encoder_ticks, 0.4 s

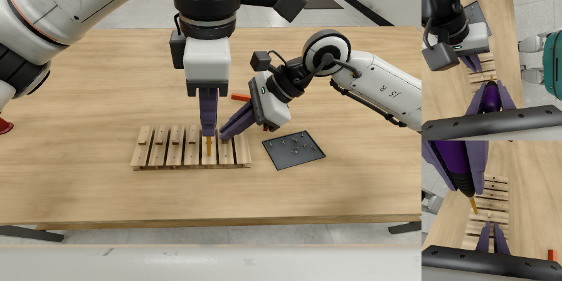R joints 66 42 -63 112 -88 75 -26, 420 -39 57, 0 56 -83, 100 0 0, 11. L joints 91 10 -65 101 96 -115 3, 365 4 163, 0 0 -100, -100 0 0, 31. Torso joints 218. Base. Camera 142 0 416, 58 0 -82, 0 -100 0
2803,2529,1327,3323,1048,2897,1754,11,3085,2160,1306,3199,3143,745,2080,31,218,0,0,2048

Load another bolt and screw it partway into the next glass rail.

2802,2528,1326,3323,1047,2897,1755,11,3081,2163,1303,3201,3138,747,2077,0,218,0,0,2048
